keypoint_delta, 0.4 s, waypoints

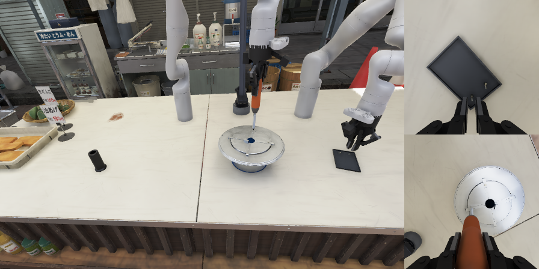R 177 279 667, 0 100 0, -57 0 -82, 32. L 552 513 598, 0 100 0, -43 0 90, 11. Camera 574, -4 58 82, 100 8 0

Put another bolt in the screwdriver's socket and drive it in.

R499502500495499492506499508 L500500500
